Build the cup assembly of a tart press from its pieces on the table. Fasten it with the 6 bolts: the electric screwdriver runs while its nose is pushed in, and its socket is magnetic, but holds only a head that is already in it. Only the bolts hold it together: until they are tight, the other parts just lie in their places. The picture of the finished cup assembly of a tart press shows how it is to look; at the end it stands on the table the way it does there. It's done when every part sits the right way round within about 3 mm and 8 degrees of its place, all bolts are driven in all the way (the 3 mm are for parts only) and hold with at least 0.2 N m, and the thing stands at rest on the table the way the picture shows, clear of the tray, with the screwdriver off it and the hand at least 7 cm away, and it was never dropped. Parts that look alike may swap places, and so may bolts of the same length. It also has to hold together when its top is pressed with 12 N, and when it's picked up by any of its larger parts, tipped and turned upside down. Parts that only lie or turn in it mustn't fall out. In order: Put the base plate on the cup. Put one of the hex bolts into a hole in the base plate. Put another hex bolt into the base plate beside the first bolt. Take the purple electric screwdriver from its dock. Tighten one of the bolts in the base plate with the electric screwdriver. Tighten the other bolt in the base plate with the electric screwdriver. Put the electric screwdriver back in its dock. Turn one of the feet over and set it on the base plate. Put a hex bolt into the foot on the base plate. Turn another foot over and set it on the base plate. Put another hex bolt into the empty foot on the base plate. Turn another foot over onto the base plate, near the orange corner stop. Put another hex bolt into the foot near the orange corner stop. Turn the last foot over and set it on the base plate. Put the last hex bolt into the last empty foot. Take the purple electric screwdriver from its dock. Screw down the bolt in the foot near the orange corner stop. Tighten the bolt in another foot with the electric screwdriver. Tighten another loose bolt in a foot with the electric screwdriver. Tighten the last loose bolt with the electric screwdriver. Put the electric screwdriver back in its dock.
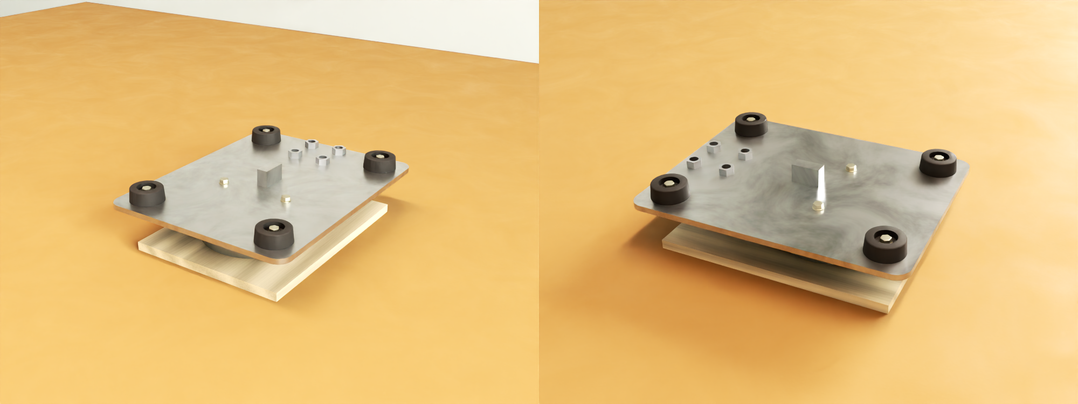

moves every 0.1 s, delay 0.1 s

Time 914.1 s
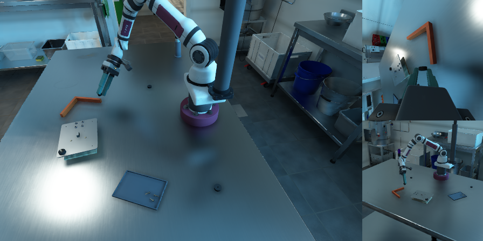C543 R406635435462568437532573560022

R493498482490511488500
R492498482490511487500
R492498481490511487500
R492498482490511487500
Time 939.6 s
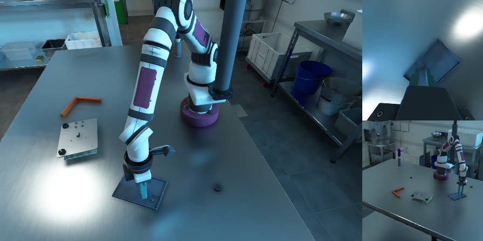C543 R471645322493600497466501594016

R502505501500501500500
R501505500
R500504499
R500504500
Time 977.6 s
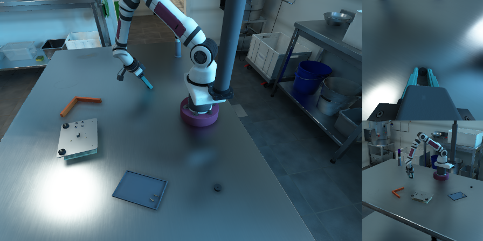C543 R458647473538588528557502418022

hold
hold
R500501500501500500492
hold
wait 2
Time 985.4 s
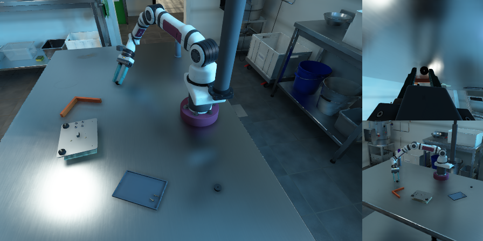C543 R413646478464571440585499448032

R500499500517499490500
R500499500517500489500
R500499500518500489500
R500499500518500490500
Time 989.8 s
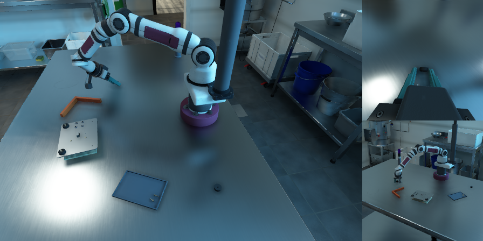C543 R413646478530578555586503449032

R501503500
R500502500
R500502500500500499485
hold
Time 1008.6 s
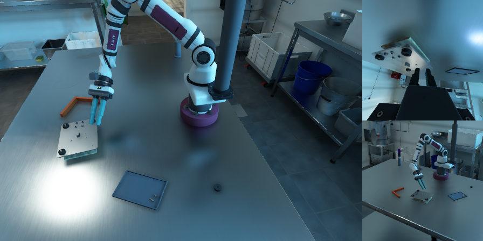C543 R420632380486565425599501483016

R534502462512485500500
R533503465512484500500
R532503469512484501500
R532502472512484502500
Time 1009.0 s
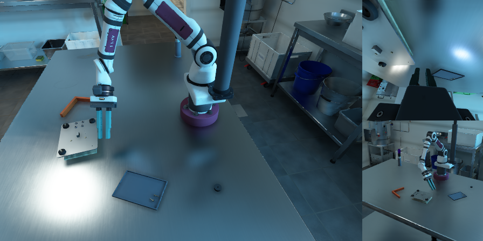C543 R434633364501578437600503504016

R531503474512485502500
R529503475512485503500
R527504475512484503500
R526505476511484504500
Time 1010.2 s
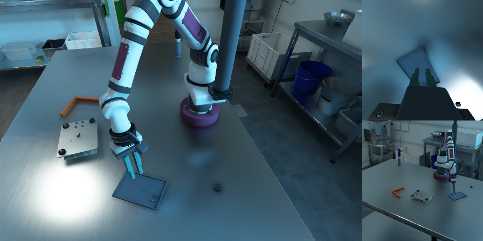C543 R466639333506599489575503566016

R524507471508486507500
R521506474507488506500
R516505480504492505500
R511504487502495503500
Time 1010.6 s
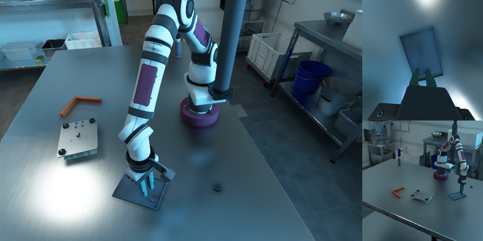C543 R476642321496600502561501580016

R506503493501497501500
hold
hold
hold
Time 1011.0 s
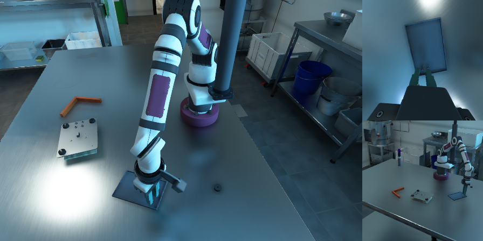C543 R479644317493600504556500583016

hold
hold
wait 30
R500500500500500500484
R501500500499497500500
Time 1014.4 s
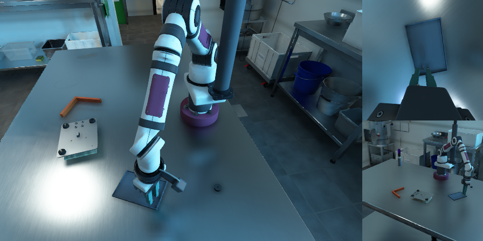C543 R479644318493600504556501583016

R501501500499493499500
R501502499499489497500
R501504499499485496500
R501504499498485496500
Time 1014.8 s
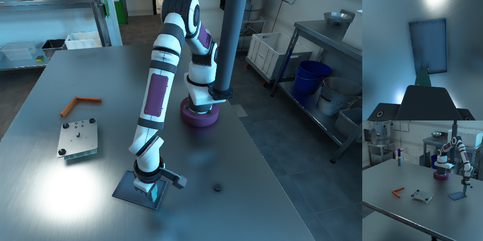C543 R479644317496600502546500589000

R501504500498487497500
R500504500499492499500
R500504499
R499503500500499500500
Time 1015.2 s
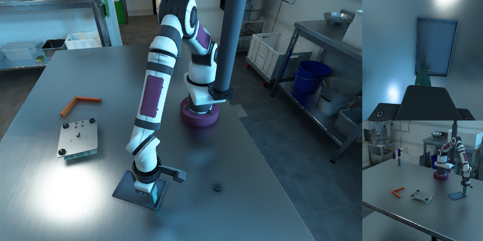C543 R480646317499600500532501595000

R498502502
R496502504
R495502505
R494501505
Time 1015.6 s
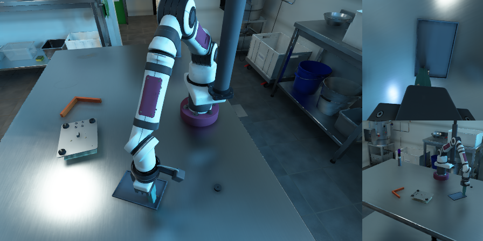C543 R478646318499600499531501595000

R494502506
R494502505
R495502505
R495502505
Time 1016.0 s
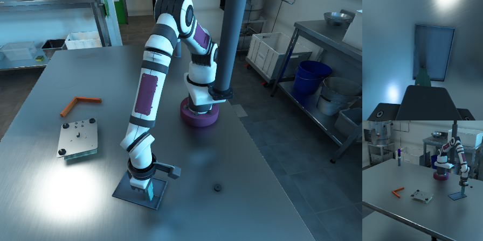C543 R476646320499600499531501595000

R494502506
R495502505
R496501503
R498500502
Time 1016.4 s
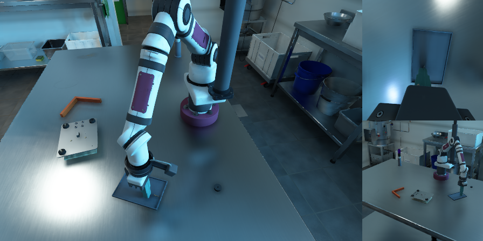C543 R474646321499600499531501595000

R499498501500501500516
R500496500500502500500
R500495499501505501500
R500496499501510503500
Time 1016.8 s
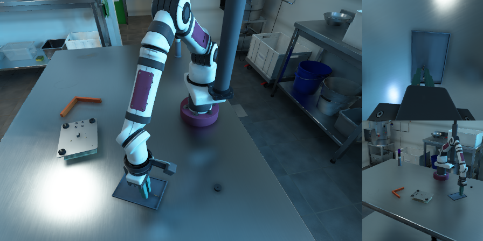C543 R474645322499600500533501594015

R499497499502514504500
R500498500502514504500
R500498500501511503500
R500499500501507502500
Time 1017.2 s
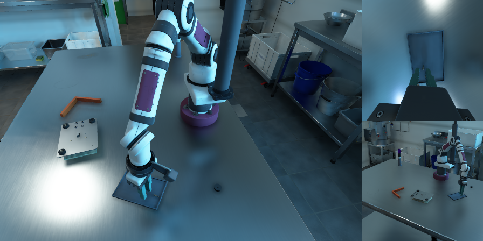C543 R474644322494600503550501587016

hold
hold
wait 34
R501500500
R501502500500502500500
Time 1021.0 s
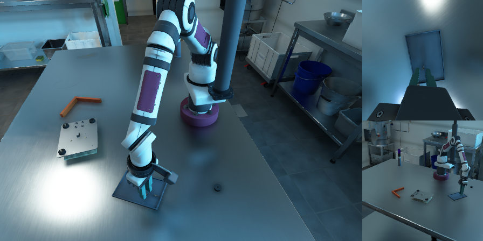C543 R474644321493600503553501585016

R502503500500503500500
R502504500500503500500
R502505500500503500500
R501506500
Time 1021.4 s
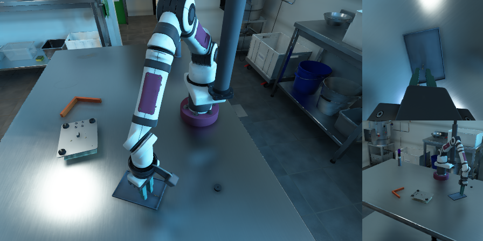C543 R474645322493600504556501583016

R500505499
R500505499
R500504500
R500503500
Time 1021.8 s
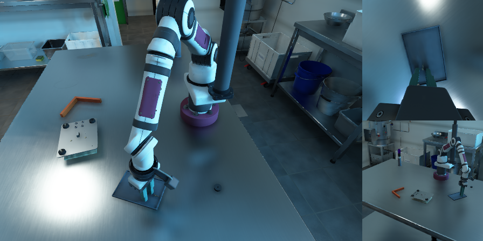C543 R475647321493600504557501582016

R500503500
R500503500
R500500500
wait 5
R500500500500500500484
hold
hold
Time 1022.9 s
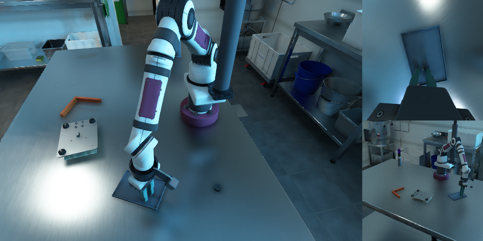C543 R475648321493600504557501582015

hold
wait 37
R500499500
R500498500
R500496500
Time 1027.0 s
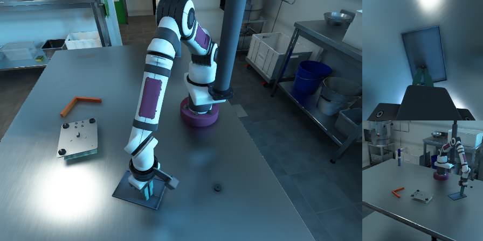C543 R475647321493600504557501582006

R500494500
R499491501499501499500
R496490504498502498500
R491491509497503495500
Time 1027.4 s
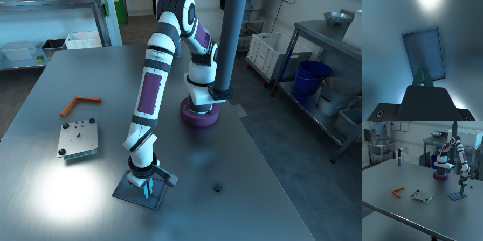C543 R474644322494600503558501582006

R486492514496505493500
R482494520494508490500
R478495524492510489500
R476497527490510488500
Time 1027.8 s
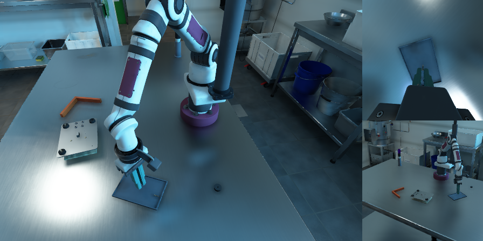C543 R468642328506600495565500576006

R475498528490510488500
R475498528489510488500
R475497528489510489500
R476497529488510490500
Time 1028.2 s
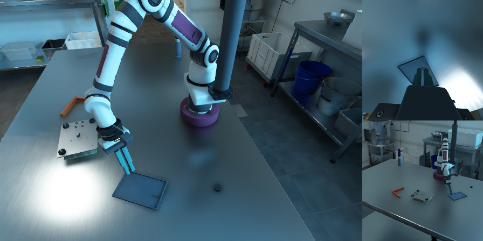C543 R458640339521595477575499566006

R477497530488510491500
R477497531488510491500
R478497531488510491500
R478496531487510492500
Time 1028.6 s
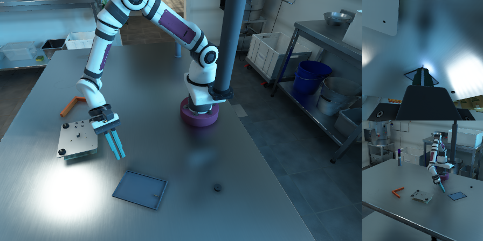C543 R448639352529585457584499554006

R479495531486510492500
R480495531486510493500
R480496532486510493500
R481496532486510494500
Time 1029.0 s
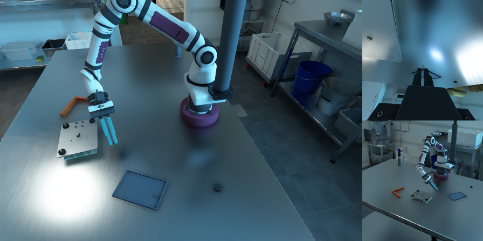C543 R439636365530571436591499541006

R482496532485510495500
R482496532485510496500
R482494532485510496500
R483494533485510496500
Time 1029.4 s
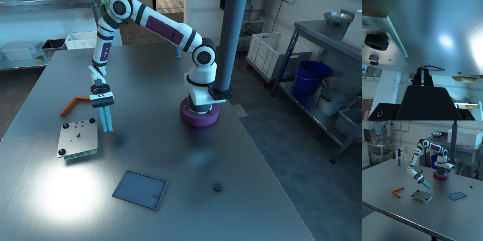C543 R431634378524553419596499528006

R484496534484510497500
R485497533485509498500
R487496528487508499500
R491496521491506499500
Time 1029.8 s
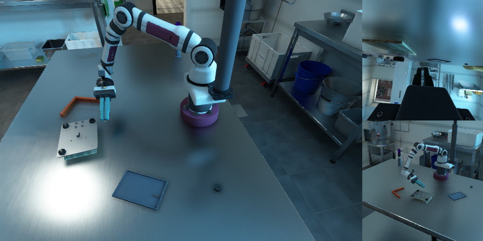C543 R425632392514533407599500515006

R494497513494505499500
R497499507
R498500502499501500500
hold
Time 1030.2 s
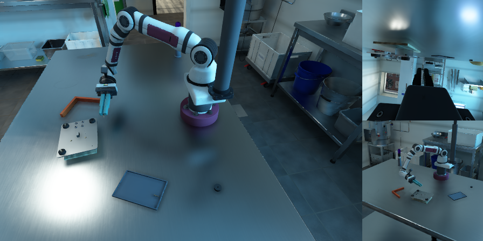C543 R422631397509525404600500509006

hold
R501500500
hold
hold
hold
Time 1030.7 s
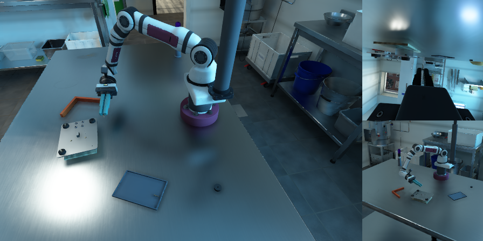C543 R422631397509525404600500509006

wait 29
R498500500
R496500499
R492499498
R487500497
R483500497
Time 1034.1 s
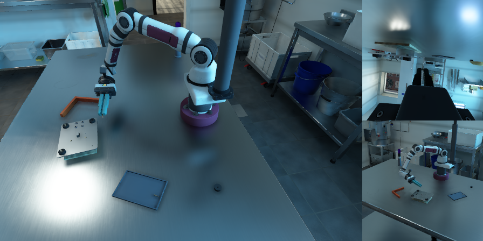C543 R421631397509525404600500509006

R480501496
R481501495
R485502496
R489502497
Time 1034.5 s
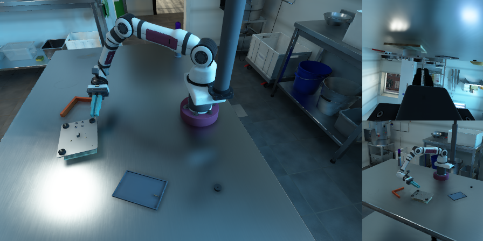C543 R413631395510525404599500510006

R493502499
hold
hold
hold
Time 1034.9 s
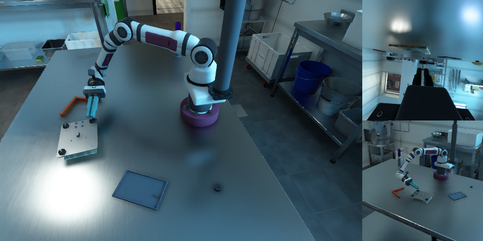C543 R410632394509525404600500509006

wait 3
R500501499
R500502499
R500503500
R500503500
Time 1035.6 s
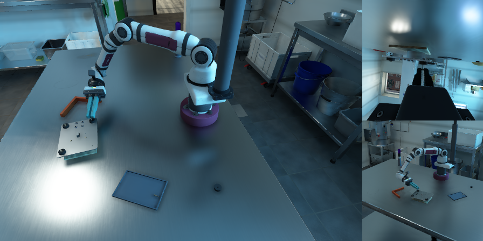C543 R410633394509525404600500509006

R500502500
R500502500
R500502500
R500502500
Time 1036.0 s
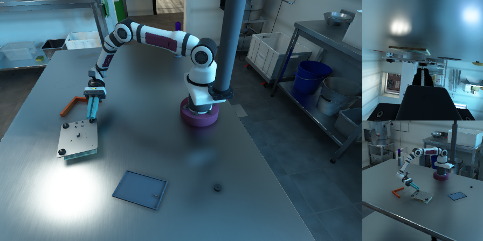C543 R410634394509525404600500509006

R500502500
R500503500500500500500
R500504500
R500500500
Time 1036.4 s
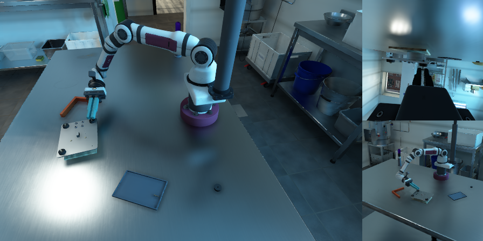C543 R410634394509524403600500509006

hold
hold
hold
hold
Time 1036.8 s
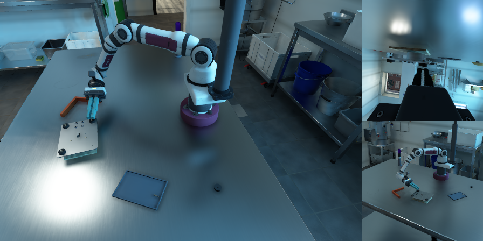C543 R410634394509525404600500509006

hold
hold
hold
hold
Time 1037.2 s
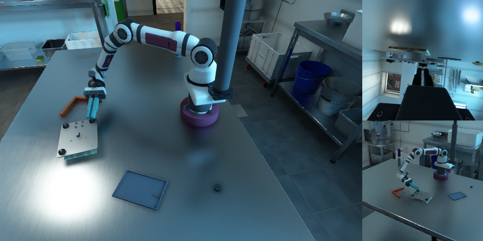C543 R410634394509525404600500509006

R500499500
hold
hold
R500500501
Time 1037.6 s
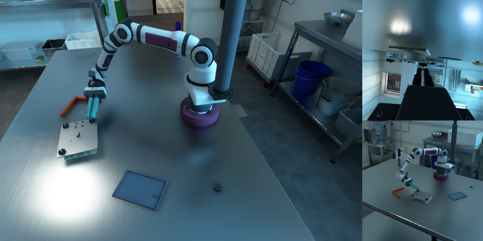C543 R410633394509525404600500509006

R500501501
R500502500
hold
R500501500
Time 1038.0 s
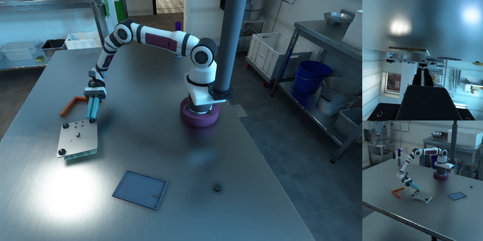C543 R410634394509525404600500509006

hold
R500501500
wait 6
R500501500
R499501500
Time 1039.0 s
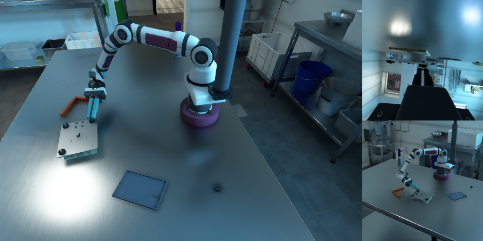C543 R410634394509525404600500509006

hold
hold
hold
R500500500500500500515
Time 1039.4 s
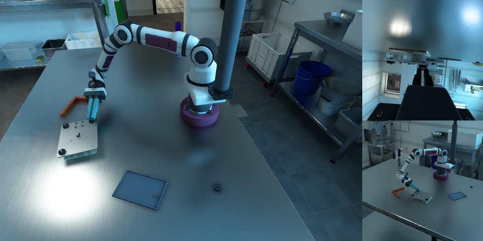C543 R410635394509525404600500509006

R500500500500500500504
hold
R500498502
R500495504500500500495
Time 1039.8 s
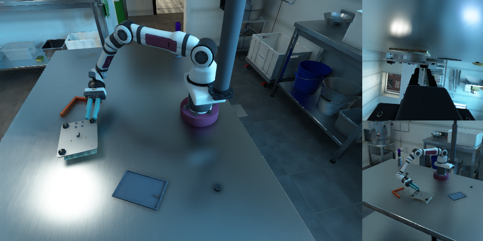C543 R410635394509525404600500509021

R500490509
R499488512
R499489511
R499492507
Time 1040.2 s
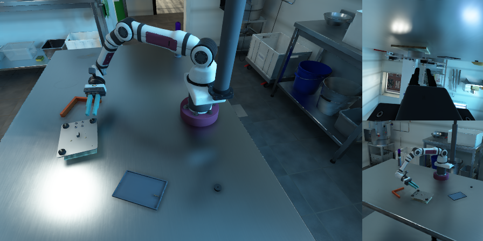C543 R410631397509525404600500509016

R499496504
hold
hold
hold
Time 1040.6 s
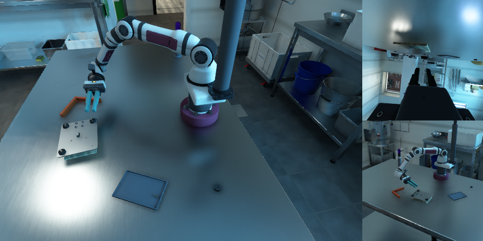C543 R409629399509525404600500509016

hold
hold
hold
hold
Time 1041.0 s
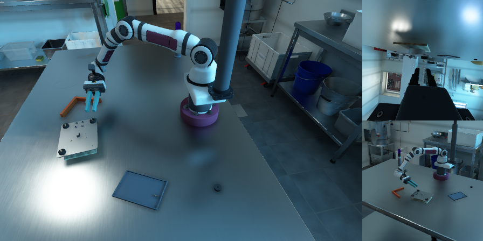C543 R409629399509525404600500509016

hold
hold
hold
hold
